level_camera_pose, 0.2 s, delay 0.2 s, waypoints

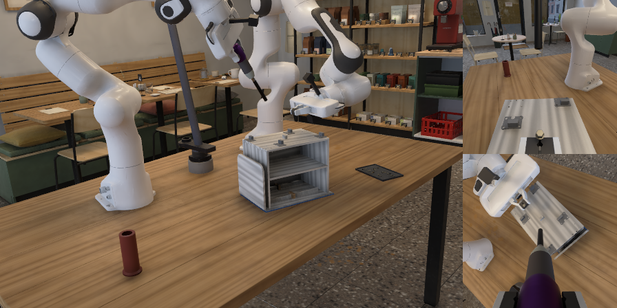R 13 103 1323, 46 86 21, -27 36 -89, 37. L 191 304 1405, -90 17 -40, -40 1 91, 2. Camera 1343, -2 30 96, 100 6 0
R503526581546586521473536411037 L548576601410517460460501591002

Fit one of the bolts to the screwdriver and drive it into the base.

R504525582547585522474537411027 L540577598410517460459501591000
